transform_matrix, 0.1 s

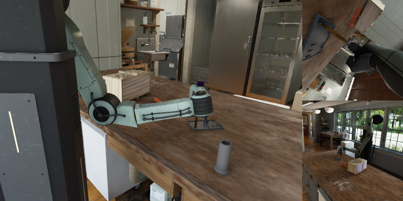R 259 -618 154, 60 -80 -6, 80 60 -3, 0, tips 44 76 123, 27 49 78, 7 48 77, -13 45 71. Base. Camera -622 -312 425, 95 -3 -32, -3 -100 2
matrix: -0.066 0.799 0.598 0.259 0.031 0.601 -0.799 -0.618 -0.997 -0.034 -0.064 0.154; gripper: 0.000; thumb: 0.044 0.076 0.123; index: 0.027 0.049 0.078; middle: 0.007 0.048 0.077; ring: -0.013 0.045 0.071
base: 0.000 0.000 0.000

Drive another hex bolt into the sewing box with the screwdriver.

matrix: -0.058 0.848 0.527 0.255 0.029 0.529 -0.848 -0.619 -0.998 -0.034 -0.055 0.154; thumb: 0.043 0.078 0.122; index: 0.028 0.056 0.070; middle: 0.007 0.056 0.071; ring: -0.014 0.051 0.067
